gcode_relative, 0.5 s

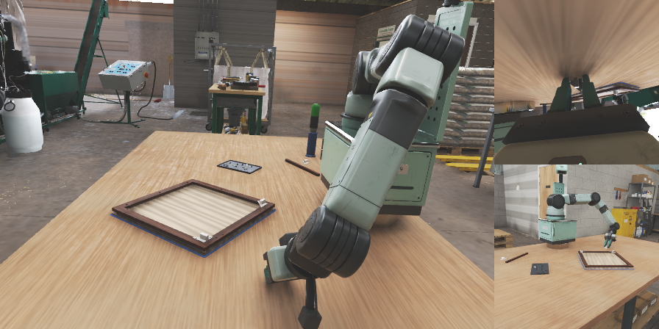R 278 334 18, 19 -68 -71, 96 27 -1, 24. Camera 373 879 396, -4 -96 -29, -100 3 5

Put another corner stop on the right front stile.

G91 G1 X0.0 Y-0.1 Z1.0 A0.0 B0.0 C0.0 S0.0
